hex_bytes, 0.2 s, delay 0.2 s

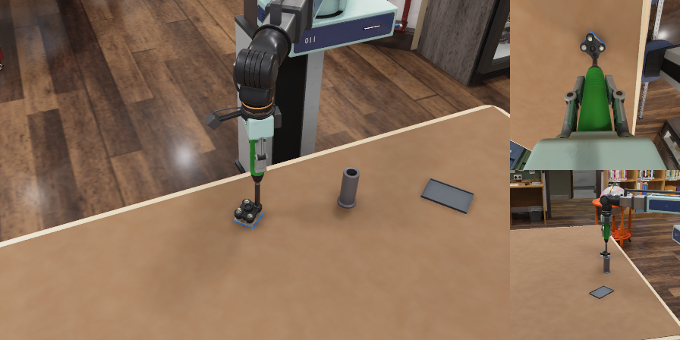R 8 706 843, 1 100 0, -23 0 97, 33. Base. Camera 879, 0 66 75, 100 0 0

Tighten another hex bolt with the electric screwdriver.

7FF800808800800800C2B800800800
